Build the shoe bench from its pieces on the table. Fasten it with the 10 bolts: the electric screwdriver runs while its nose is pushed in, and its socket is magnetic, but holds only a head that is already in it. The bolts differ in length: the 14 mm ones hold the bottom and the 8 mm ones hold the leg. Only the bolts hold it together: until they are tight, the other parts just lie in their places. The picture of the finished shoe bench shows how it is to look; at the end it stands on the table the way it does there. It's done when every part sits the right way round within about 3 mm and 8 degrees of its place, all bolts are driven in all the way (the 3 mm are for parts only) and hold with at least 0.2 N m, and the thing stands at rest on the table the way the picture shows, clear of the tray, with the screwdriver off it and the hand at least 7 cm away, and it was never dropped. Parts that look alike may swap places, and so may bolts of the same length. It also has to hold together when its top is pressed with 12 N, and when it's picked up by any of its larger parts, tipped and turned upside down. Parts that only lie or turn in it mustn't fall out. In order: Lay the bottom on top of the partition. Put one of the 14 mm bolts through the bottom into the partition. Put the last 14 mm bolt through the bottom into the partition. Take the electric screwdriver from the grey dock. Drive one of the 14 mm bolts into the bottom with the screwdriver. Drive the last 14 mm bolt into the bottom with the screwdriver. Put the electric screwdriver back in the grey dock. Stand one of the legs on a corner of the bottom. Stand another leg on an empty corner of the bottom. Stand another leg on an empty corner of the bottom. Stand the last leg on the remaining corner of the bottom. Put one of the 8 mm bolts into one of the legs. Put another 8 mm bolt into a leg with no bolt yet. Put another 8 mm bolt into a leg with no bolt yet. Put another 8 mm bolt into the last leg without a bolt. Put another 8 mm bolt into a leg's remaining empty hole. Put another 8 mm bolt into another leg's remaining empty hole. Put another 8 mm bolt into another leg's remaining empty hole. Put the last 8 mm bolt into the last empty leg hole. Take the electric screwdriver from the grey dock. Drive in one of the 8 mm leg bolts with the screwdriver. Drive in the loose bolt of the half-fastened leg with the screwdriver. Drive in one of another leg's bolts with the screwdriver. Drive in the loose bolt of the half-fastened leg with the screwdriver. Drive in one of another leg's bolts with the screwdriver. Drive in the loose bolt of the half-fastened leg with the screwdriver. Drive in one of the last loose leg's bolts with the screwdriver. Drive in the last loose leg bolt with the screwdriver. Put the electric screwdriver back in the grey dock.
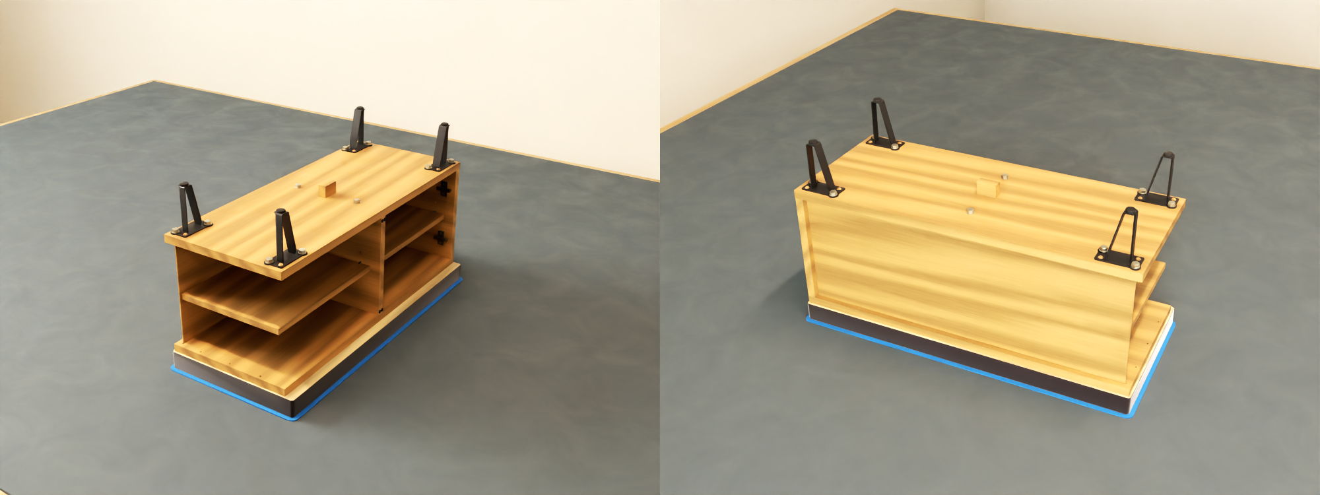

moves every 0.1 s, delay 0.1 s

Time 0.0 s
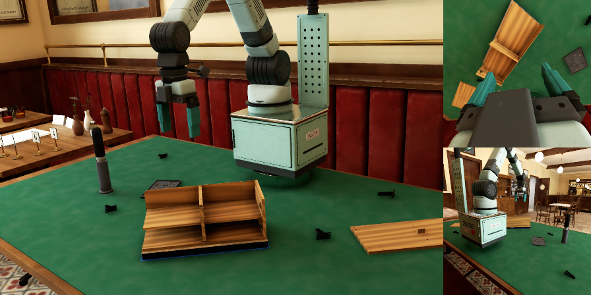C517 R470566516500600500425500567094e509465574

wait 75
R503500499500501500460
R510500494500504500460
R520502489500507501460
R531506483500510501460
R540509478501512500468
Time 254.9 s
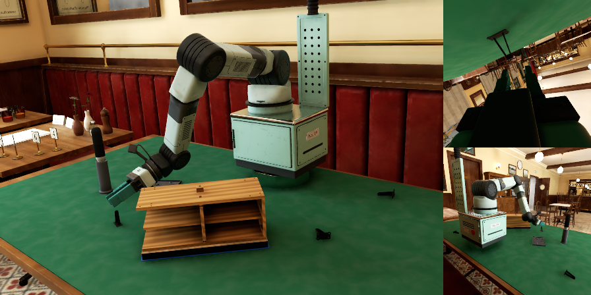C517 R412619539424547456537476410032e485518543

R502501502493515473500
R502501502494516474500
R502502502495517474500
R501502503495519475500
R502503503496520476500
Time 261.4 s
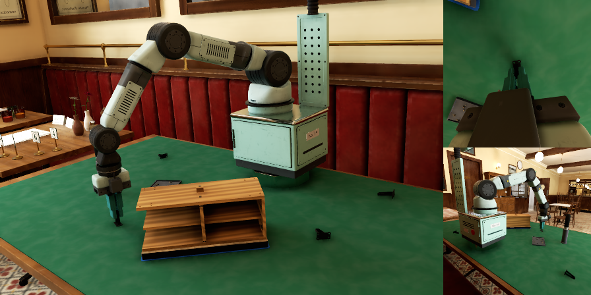C517 R415631541500600500416500446008e463512569

hold
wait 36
R500494499500501500500
R500486497499504499500
R501475490496511498500
R503468484494519496500
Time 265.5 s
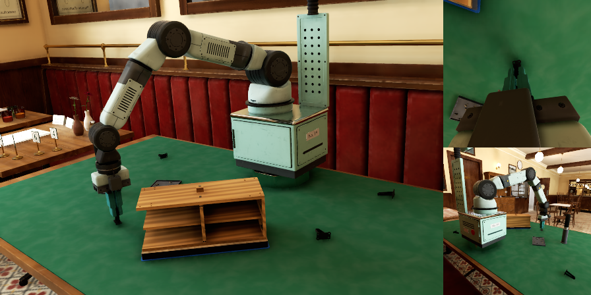C517 R415627540501600498414500450008e464509570

R506463480495525495500
R509462479497528494500
R512463479498529494500
R513467482500529494500
R515469484501530494500
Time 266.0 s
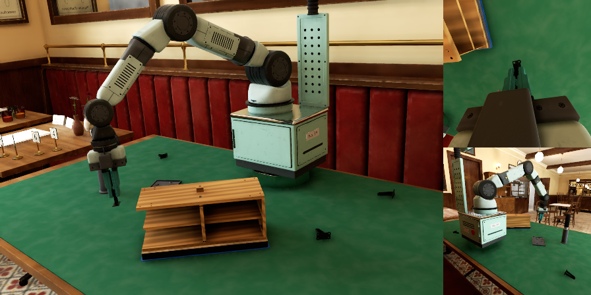C517 R420608530507599490400507495008e471497568

R517470485502530494500
R517473486504529495500
R517476485505530495500
R517480486505530496500
R517481487505530497500e523491484
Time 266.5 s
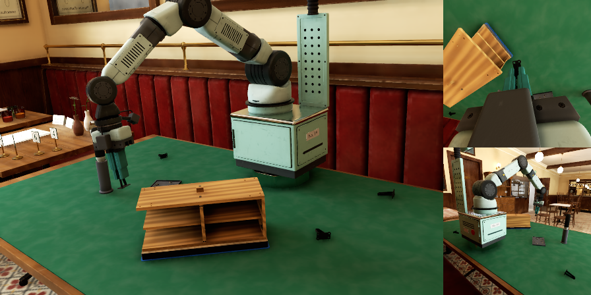C517 R429594523511599491414514549008e482490562

R518484489505530498500
R518488489506530499500
R518493491506530500500
R518498492506529502500
R517502493505529503500
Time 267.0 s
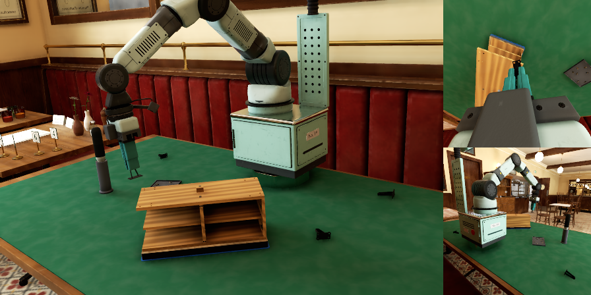C517 R439587518508600496454508588008e496486555

R515507493504527504500
R512510495503523504500
R509511496502516504500
R504508498501509502500
R502503499
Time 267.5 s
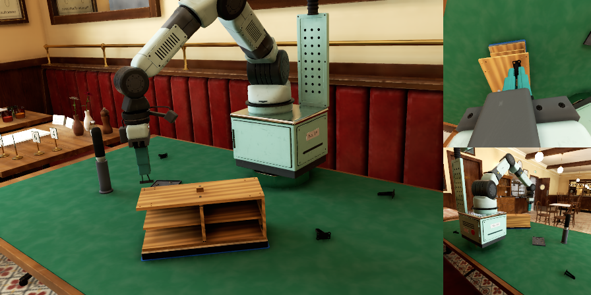C517 R446591515500600500491500600008e504487550

hold
R501500500500500500500
hold
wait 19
R499501503
R499504509
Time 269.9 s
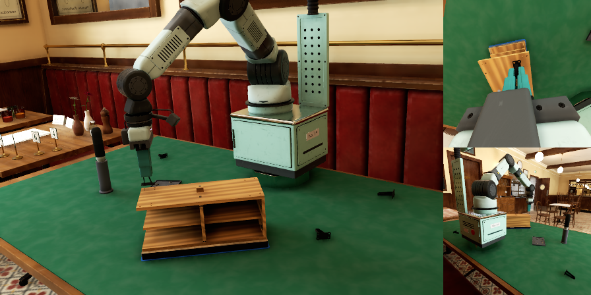C517 R446592516500600500493500600008e504487550

R499507512
R498510511
R498509508
R499504504
hold
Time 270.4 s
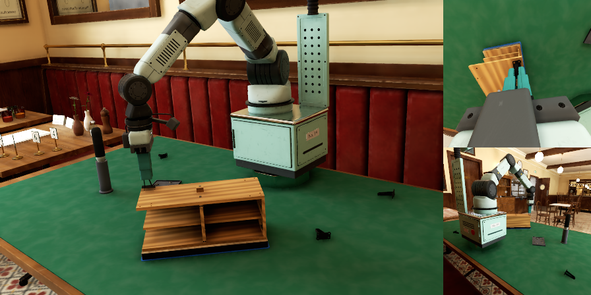C517 R445596520500600500493500600008e502487551

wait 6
R501501500
R501502500
R501503500
R501503500
R501504501
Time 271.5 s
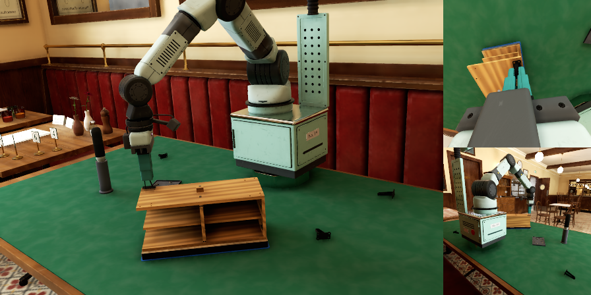C517 R446597520500600500493500600008e502487550

R501503501
R500500500
hold
hold
hold
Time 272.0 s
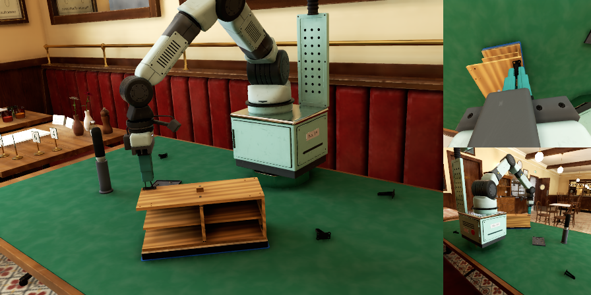C517 R446597520500600500493500600008e502487550

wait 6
R501500501500500500524
hold
hold
hold
hold
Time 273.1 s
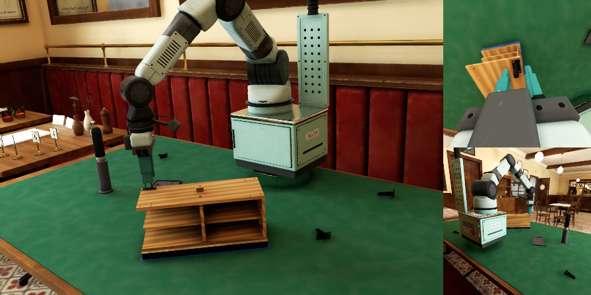C517 R446597520500600500493500600032e502487550

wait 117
R500494500
R500485500500500500524
R508478496500497501500
R522475490500491501500
R536480485499485501500
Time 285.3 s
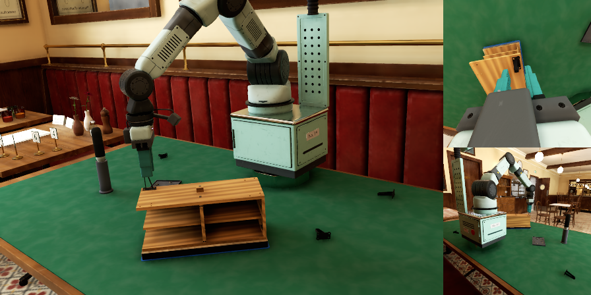C517 R448590519500600499490500600041e507482553

R546487481499481501500
R549495480499479502500
R549499480499478502500
R551501481499477502500
R550501484500478501500
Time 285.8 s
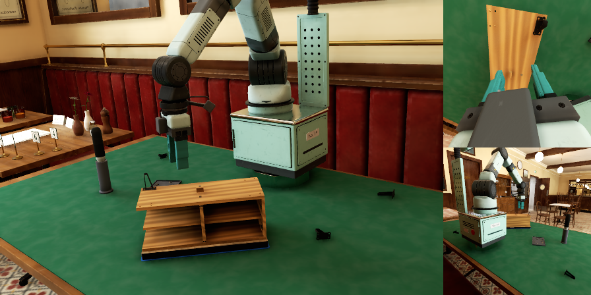C517 R473585511497600497454502589056e521473557

R552503486500478501500
R553505486500476501500
R553507487499476502500
R552508489499476502500
R552510491500476502500
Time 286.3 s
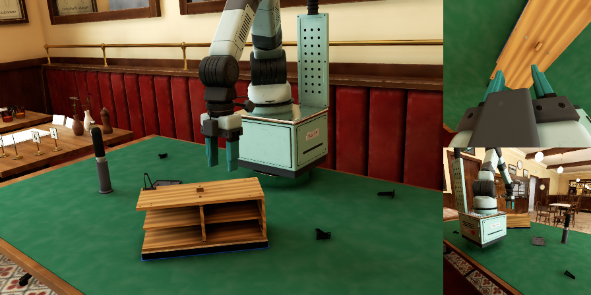C517 R501588505496600494421500562056e532471558

R549511494500477502500
R550514497500477502500
R550517500500478502500
R548521503500478502500
R546524507500478502500
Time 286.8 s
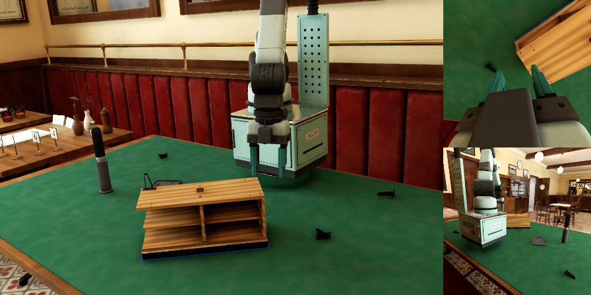C517 R528596504495600492403497523056e543472556

R544528510500479502500
R540530510499481501500
R535534510499483501500
R527537510500486502500
R519536508500490501500
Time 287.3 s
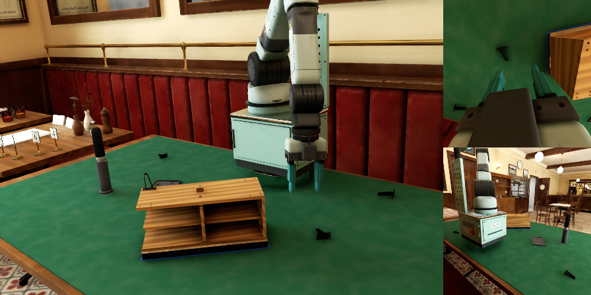C517 R549612510495599489401493488056e554481550

R510529505
R504518502499499500500
R502508501
hold
hold
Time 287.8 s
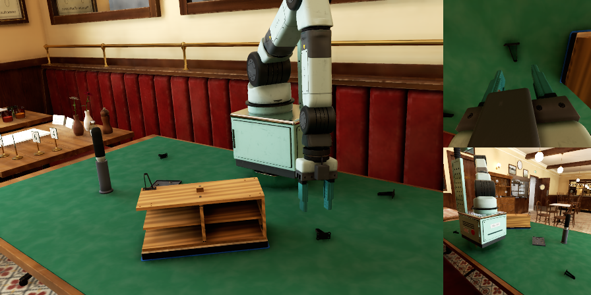C517 R553623513495599488402492482056e557487545

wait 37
R500500500500500500466
R500507499
R499516499500499500500
R499523499
R500526500500499500500
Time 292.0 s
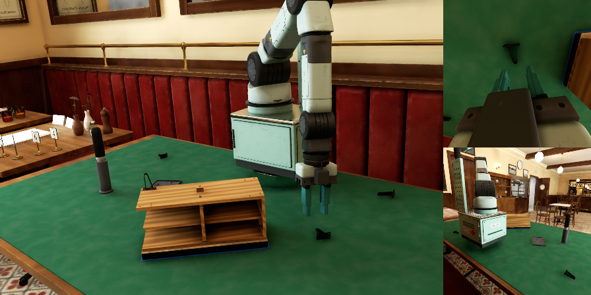C517 R553628512495599488402492481023e557492542

R500523500
R500516499
R500508500
R500503500
hold
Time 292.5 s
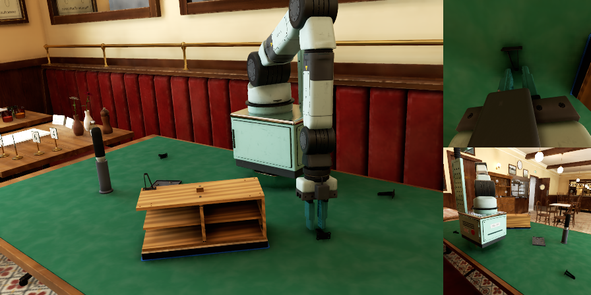C517 R553636512495599488402492480022e558498538

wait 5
R500501500
R500502500
R500503500
R500503500
R500502501
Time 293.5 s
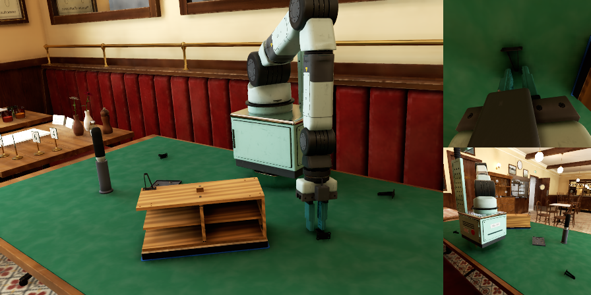C517 R553637512495599488402492480022e558499537

R500502501
R500500500
hold
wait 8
R500500500500500500494
hold
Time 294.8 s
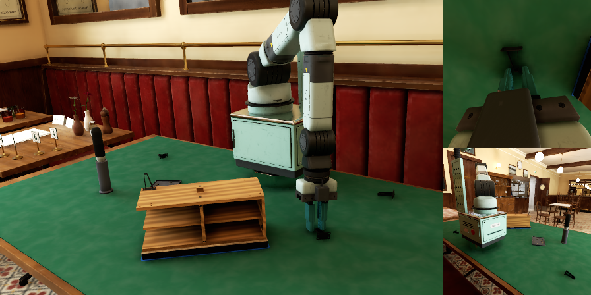C517 R553637512495599488402492480022e558499537

R500500500500500500494
R500500500500500500495
R500500500500500500496
R500500500500500500497
hold
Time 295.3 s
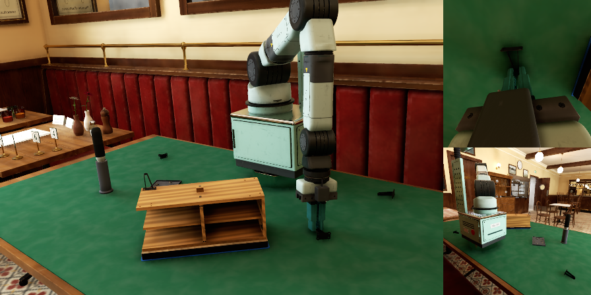C517 R553637512495599488402492480009e558499537

R500500500500500500497
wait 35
R499496501502499499500
R498491503505497499500
R496488504510493500500
R493488507517488501500
R489486508521484504500
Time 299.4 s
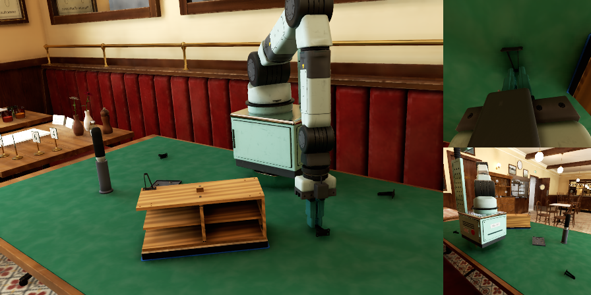C517 R552633514495600498404495473009e553496538

R486485509522482507500
R485485508522482510500
R484484507521481512500
R484485507521481513500
R484486506520482515500
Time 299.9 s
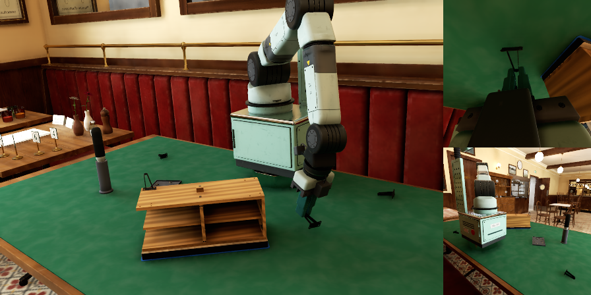C517 R544625517473591531419496441009e558500537

R484488505520483516500
R485490504520484516500
R484492504521484517500
R485494503521485518500
R486497503521487518500
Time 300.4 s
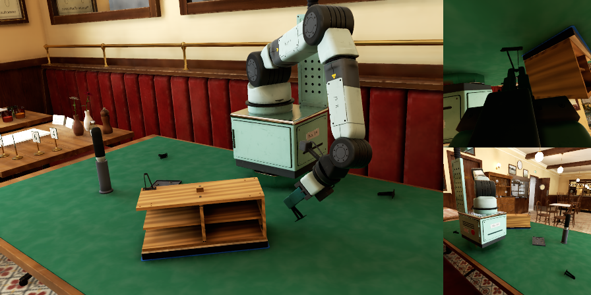C517 R535619519436562545442500418009e570515534

R488501503521488519500
R490505502519489518500
R491508502515492515500
R494510502510495510500
R497511501505497505500
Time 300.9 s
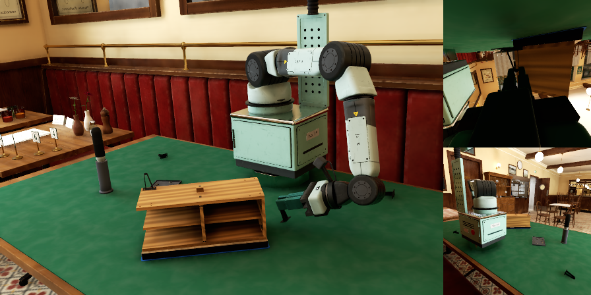C517 R529621520414523545456511411009e578537533

R499508500
hold
R500501500
hold
hold
hold
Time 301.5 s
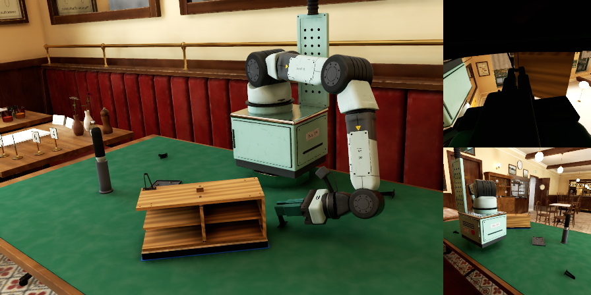C517 R529624520413520544458512410009e578540533

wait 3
R500501500
R500502500
R500502500
R500502500
R500503500
R500503500
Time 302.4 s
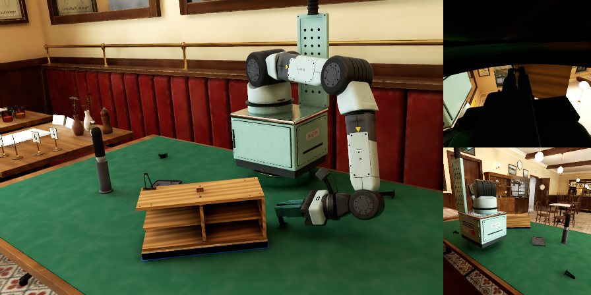C517 R529625520413520544458512410009e578541533

R500503500
R500500500
hold
hold
hold
hold
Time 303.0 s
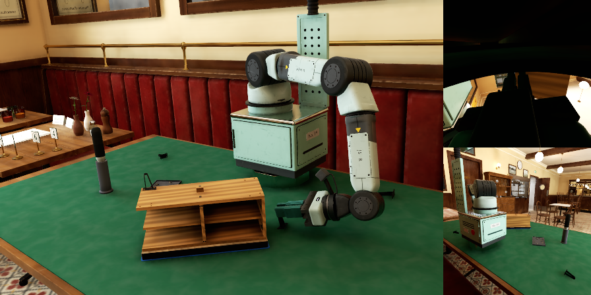C517 R529625520413520544458512410009e578542533

hold
hold
hold
hold
R500500500500500500523
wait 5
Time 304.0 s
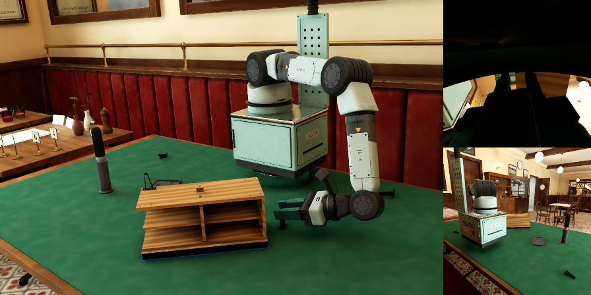C517 R529625520413520544458512410032e578542533

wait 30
R500498500
R500492500498501500500
R501487500495502499500
R501489500486504497500
R500494500478506496500
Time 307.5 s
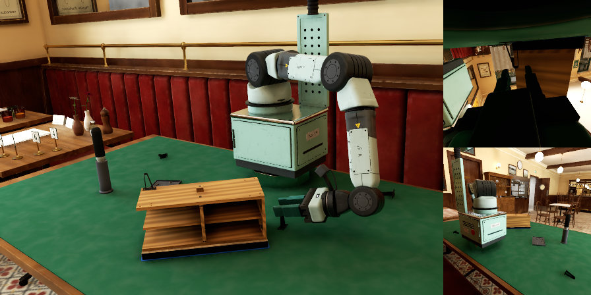C517 R529621520414524545456508411032e578534534

R500497500474509495500
R500498500472511494500
R500499499472513493500
R501499499473515492500
R501499500474516492500
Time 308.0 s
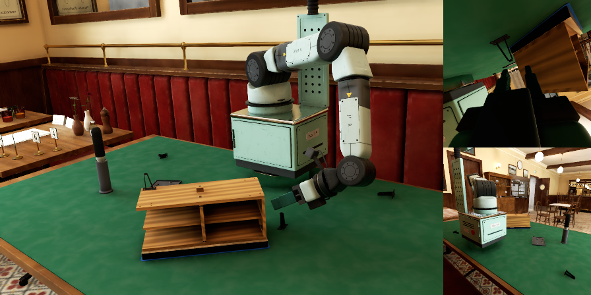C517 R529620520427555541439474426032e574515536

R501500500475517492500
R501500500476518492500
R502500499477519491500
R502500499479519491500
R502500499479521490500
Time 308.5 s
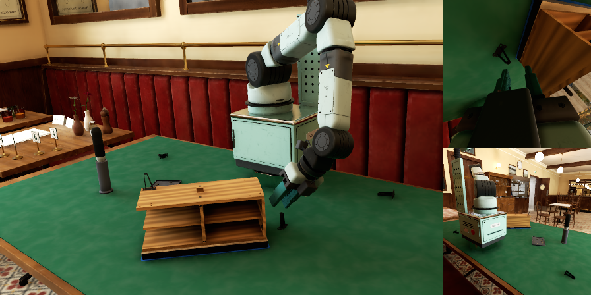C517 R530620520451582530414462465032e566499540

R502500500481521490500
R502501500482522489500
R502502500483523488500
R503502499484523488500
R503503500485522488500
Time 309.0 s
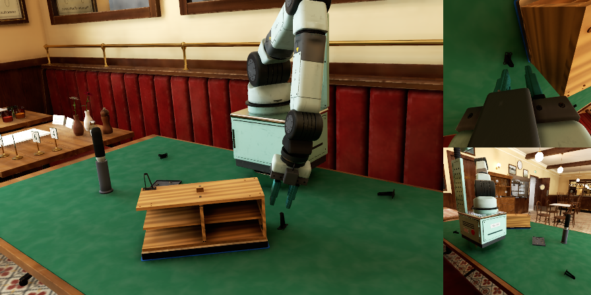C517 R531621520480597515403478514032e551488542

R502504500487521488500
R501504500491517490500
R501504500494511493500
R501503501497505496500
R500501500499502499500
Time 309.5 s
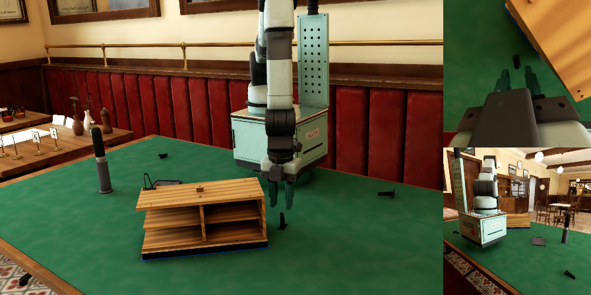C517 R532623520500600500411500545032e535486543

R500500500
hold
hold
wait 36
R500503500500500500490
R500510500
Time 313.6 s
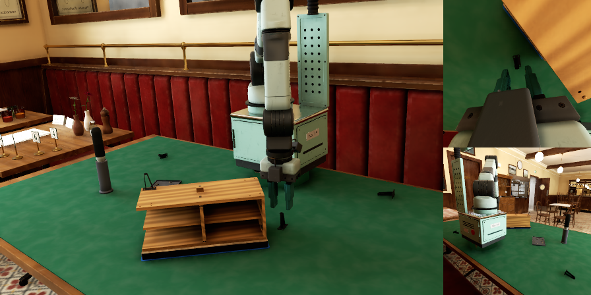C517 R532623520500600500411500545027e535486543

R500515499
R500516499
R500515500
R500511501
R500507500
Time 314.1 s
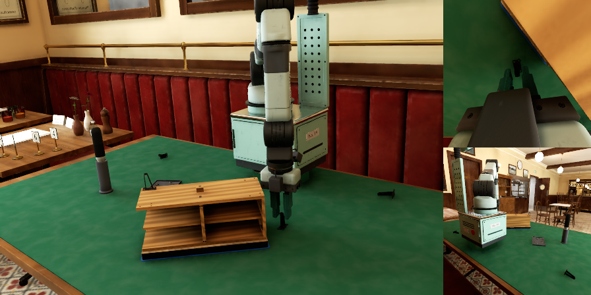C517 R532631520500600500411500545022e534493538

R500503500
hold
hold
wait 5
R500500500500500500494
hold
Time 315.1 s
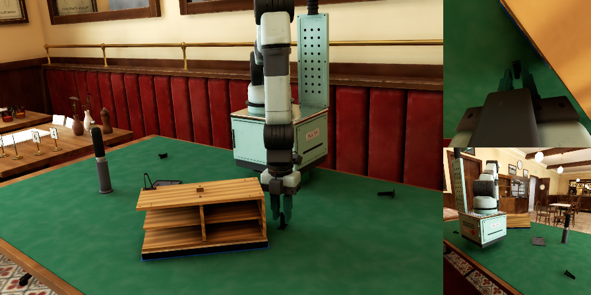C517 R532631520500600500411500545018e534493538

R500500500500500500494
hold
R500500500500500500496
hold
R500500500500500500497
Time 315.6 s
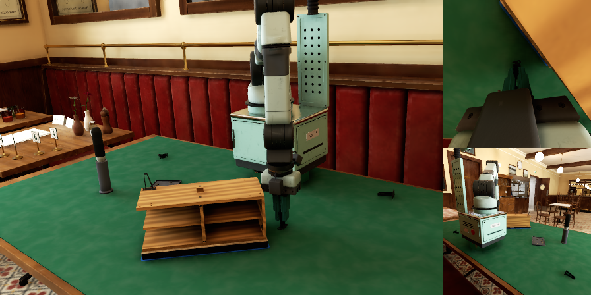C517 R532631520500600500411500545008e534493538

hold
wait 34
R500498500
R499490500500498500500
R499480501501494500500
R497468502502486501500
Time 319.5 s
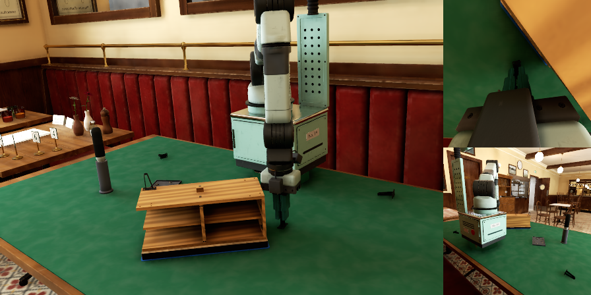C517 R532628520500600500410500543008e534489540

R494460502502478501500
R491458501502473500500
R490461501503471500500
R490465501503469500500
R489469500502469500500
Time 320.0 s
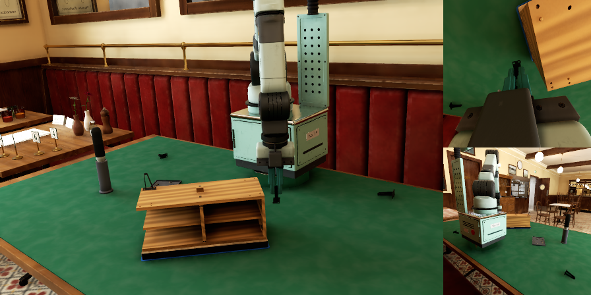C517 R527606520498600504400498494008e530474554

R489474500502470499500
R489478500502470499500
R489480499501469499500
R489483499500469498500
R489487500501470498500
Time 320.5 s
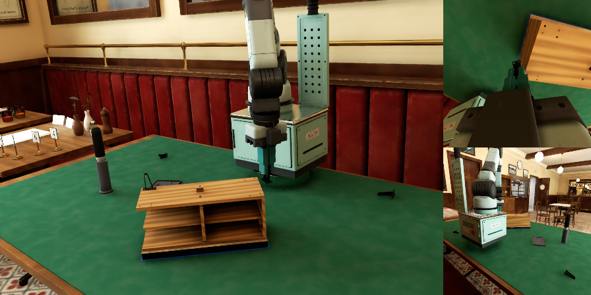C517 R522595520497600504416500446008e522468563

R489489500500470498500
R490492500500470498500
R490495501500469498500e489498508
R491497500499469498500
R491499500498470499500
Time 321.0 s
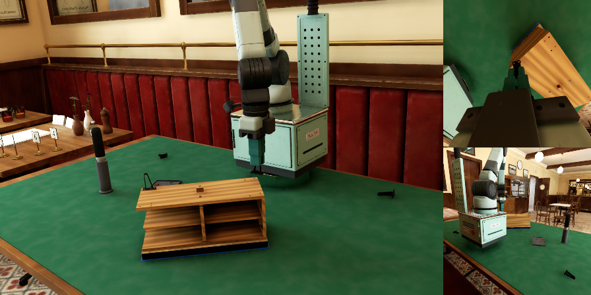C517 R517591520499600503458503409008e514467567

R491501501498471499500
R493503501499473499500
R494503501499479499500
R496502501499486499500
hold
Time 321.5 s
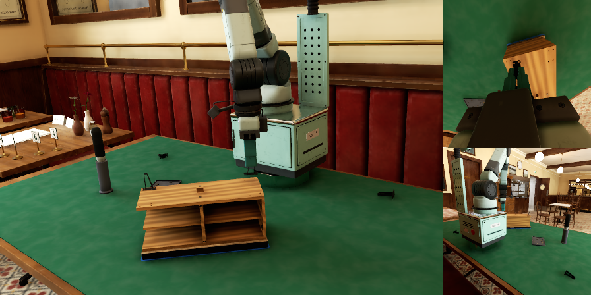C517 R513592520500600500503500400008e508468569

R500501500500498500500
hold
hold
hold
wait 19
R500501503
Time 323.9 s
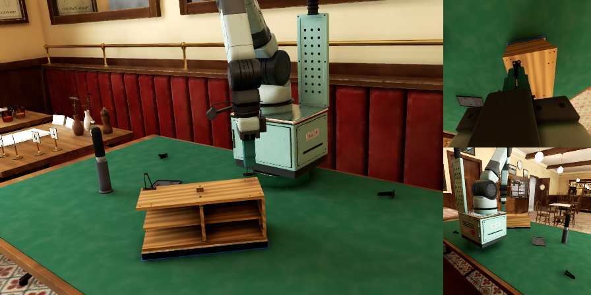C517 R513592520500600500507500400008e508468569

R500503508
R500506511
R500509511
R500509509
hold
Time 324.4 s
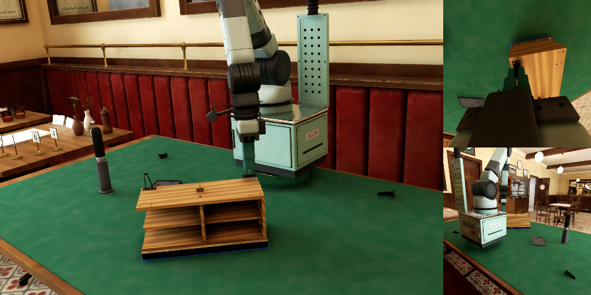C517 R512595525500600500507500400008e508468569

hold
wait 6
R500501500
R500502500
R500503500
R500504500
